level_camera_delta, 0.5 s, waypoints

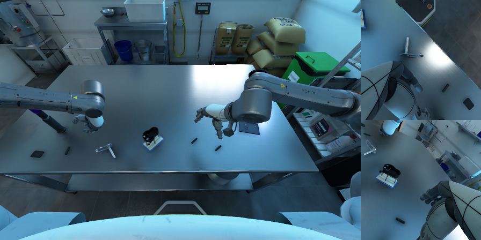R 117 467 320, 0 100 0, -64 0 77, 104, tips 9 -10 133, 25 112 135, 7 113 135, -11 113 131. L -471 518 363, -90 43 5, -41 -88 22, 24, tips 14 -23 134, 17 -79 135, 7 -47 80, -11 -44 71. Base. Head 0 52. Camera 670, 0 79 61, 100 0 0

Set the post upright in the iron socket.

R499500500t500500500r500500500 L578491480448523456499t500500500i499501500m500500500r500500500 B500500500
